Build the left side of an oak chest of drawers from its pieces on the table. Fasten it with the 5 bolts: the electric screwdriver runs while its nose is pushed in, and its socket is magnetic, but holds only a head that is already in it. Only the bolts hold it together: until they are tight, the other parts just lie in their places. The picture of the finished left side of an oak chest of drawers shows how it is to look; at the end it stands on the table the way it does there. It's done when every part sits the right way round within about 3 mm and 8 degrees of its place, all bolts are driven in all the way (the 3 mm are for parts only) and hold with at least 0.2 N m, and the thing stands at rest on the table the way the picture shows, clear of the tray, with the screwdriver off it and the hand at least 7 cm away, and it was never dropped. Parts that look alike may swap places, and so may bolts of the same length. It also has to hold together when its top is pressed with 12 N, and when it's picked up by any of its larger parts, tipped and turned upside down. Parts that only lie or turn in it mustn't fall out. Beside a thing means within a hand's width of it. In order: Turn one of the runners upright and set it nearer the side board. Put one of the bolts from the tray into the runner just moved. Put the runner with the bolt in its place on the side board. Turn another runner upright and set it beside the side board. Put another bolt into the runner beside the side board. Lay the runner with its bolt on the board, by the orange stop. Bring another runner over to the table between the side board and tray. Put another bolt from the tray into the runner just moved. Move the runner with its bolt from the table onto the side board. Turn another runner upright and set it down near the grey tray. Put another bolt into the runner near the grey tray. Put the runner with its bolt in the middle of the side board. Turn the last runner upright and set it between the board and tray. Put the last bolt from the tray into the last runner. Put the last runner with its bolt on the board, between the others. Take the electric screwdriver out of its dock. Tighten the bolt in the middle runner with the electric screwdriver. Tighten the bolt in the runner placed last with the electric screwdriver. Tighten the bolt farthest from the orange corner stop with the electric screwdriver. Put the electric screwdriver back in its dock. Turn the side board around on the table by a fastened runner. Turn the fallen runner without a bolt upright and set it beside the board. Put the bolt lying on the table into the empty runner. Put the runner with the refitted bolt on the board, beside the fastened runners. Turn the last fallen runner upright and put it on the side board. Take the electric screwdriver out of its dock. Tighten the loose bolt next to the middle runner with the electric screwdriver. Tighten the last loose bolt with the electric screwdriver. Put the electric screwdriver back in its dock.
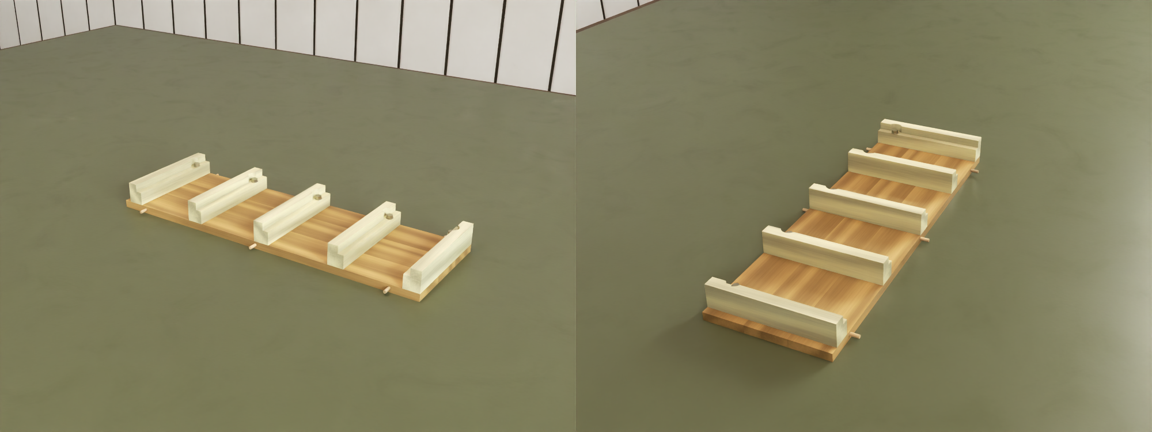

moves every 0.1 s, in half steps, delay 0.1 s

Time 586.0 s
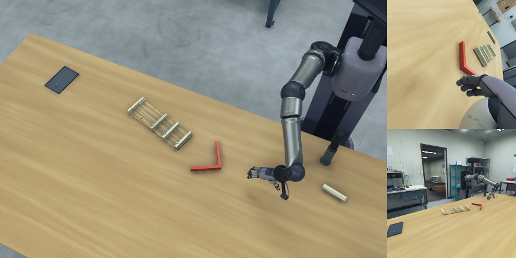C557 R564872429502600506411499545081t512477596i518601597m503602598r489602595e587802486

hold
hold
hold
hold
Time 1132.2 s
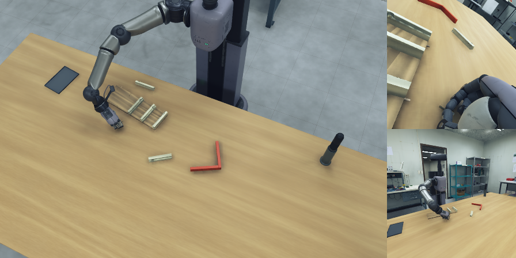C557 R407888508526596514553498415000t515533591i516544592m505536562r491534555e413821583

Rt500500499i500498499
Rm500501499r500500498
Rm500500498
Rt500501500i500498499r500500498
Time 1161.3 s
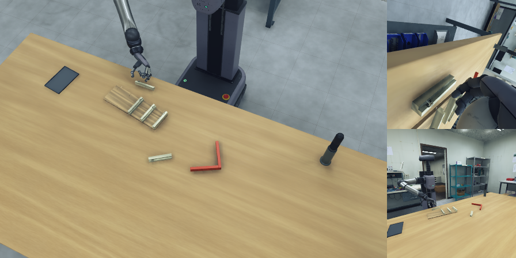C557 R427874565466556425594517470080t514489602i514592598m503571597r490550591e405812669

Rt499480488i503518491
Ri503509495
Rt500496496r501509494
hold
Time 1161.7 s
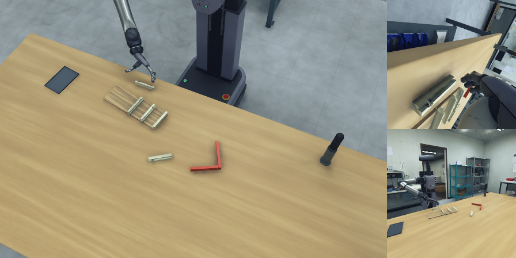C557 R427874565466556425594517470081t513469590i517610590m503610591r489610588e405812669

Rr500501499
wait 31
Rt500502502i500496503m500497502r500498502
R502498501501498498500t500509507i500487509m500488508r500489509
R502496501501496498500t500512509i500486510m500488509r500489509
R500492500501494498500i500487508m500488508r500488509
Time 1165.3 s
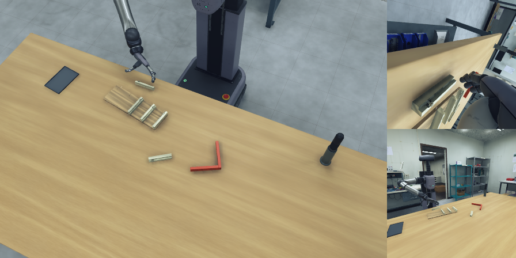C557 R427874565466556425594516470081t513473593i517603595m503604596r489605593e405810669

R502490501502490497500t500506504i500488507m500488507r500488507e500510510
R508484503506484495500t500503502i500489506m500488505r500488506
R514476505512478497500t500504502i500490504m500489503r500488503
R527472510521468496500t500506503i500489502m500489501r500489501
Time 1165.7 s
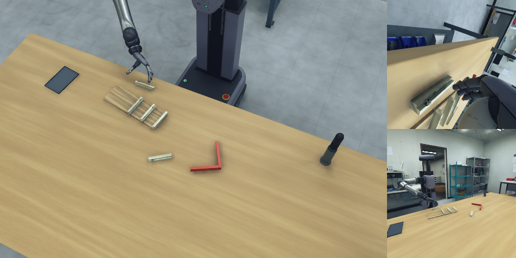C557 R427872566472559424596515476081t513482599i517589604m503589604r489590602e405812670

R539468514529456494500t500508504i500489501m500487501r500487500
R548470519535446494500t500508504i500489500m500487501r500487500
R553472520536440495500t500511503i500490500m500488500r500487500
R556476519537438498500t500511502i500490500m500488500r500488500
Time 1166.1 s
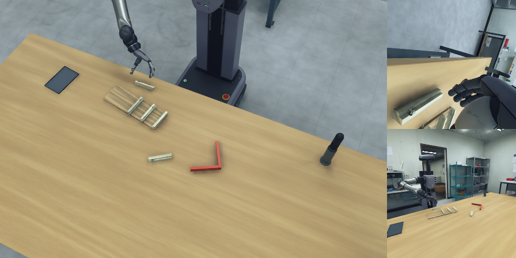C557 R434869568491571430599514502071t513490604i517574606m503574606r489574602e405812666

R558480519537438500500t500510501i500490500m500489500r500489500
R560486520536440505500t500511500i500494500m500495500r500495500
R563490520537440508500t500509500i500495500m500496500r500496500
R563494520536440512500t500509500i500497500
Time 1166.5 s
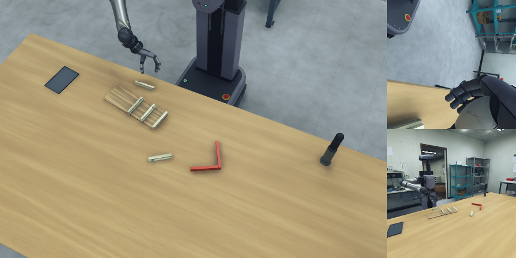C557 R444866571513584447592510538047t513504605i517564606m503563606r489563602e408810654

R564496521536440515500t500510500
R564498518534440518500t500506500i500498500
R563502520534440521500t500504499i500496499m500498499
R561504518530440523500t501513497i500491498m500495498
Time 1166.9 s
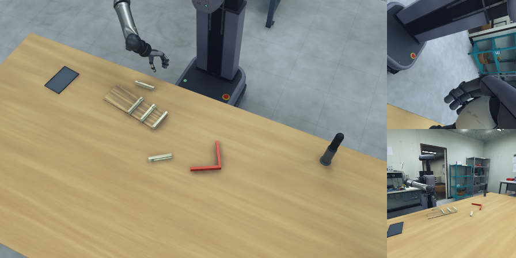C557 R457867576520594473569506572034t513514605i517560606m503561605r489561602e415807639

R561506518528442526500t500503500i500501500m500501500
R557510518524446525500
R554512515519452524500t499497501m500503501
R543512512516458522500
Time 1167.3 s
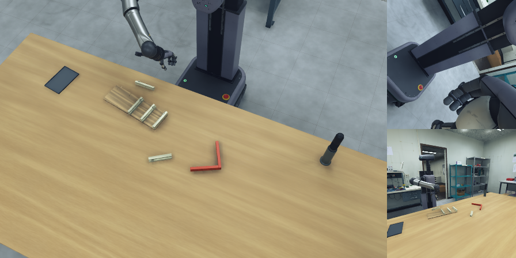C557 R465869579513599491546502589030t513518605i517560605m503561605r489561602e424805627

R536514509513464520500
R525516506511470516500
R519516504508476513500
hold
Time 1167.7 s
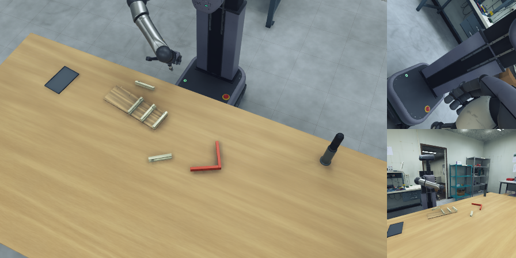C557 R471872581504600500527499596031t513518605i517561605m503561605r489561602e432806620

hold
hold
R502500501
hold
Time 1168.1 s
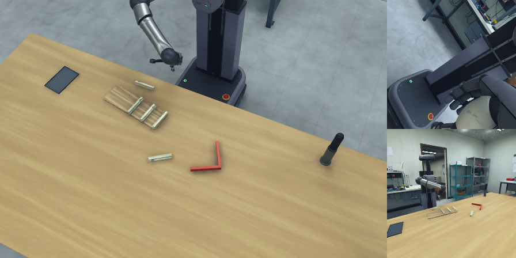C557 R471873582501600501523499597031t513518605i517561605m503561605r489561602e433806619

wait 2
B504497500
B513490500
B525482500
B536474499
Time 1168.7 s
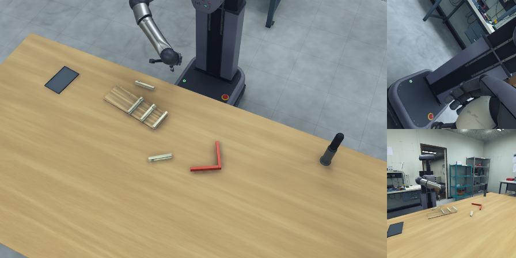C557 R468873580501600501523499597031t513518605i517561605m503561605r489561602e427806616

B543468499
B546466499
B544467500
B539471500
